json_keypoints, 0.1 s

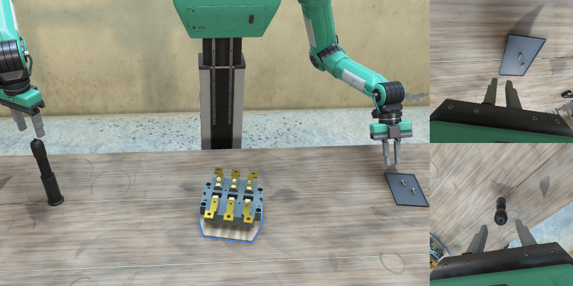R 408 -547 269, 0 0 -100, -50 -86 0, 58. L 390 497 101, 48 9 -87, 12 98 17, 18. Camera 1298 -93 864, -80 4 -60, 5 100 0
{"right": {"points": [407.3, -546.5, 388.8, 427.2, -513.0, 268.8, 387.9, -580.2, 268.8]}, "left": {"points": [332.1, 485.3, 205.6, 392.4, 515.2, 104.5, 387.8, 478.2, 97.9]}}

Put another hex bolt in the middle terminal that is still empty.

{"right": {"points": [407.3, -546.8, 388.6, 427.2, -513.2, 268.7, 387.9, -580.5, 268.6]}, "left": {"points": [328.2, 506.5, 182.8, 385.6, 544.4, 82.7, 391.9, 507.3, 79.3]}}
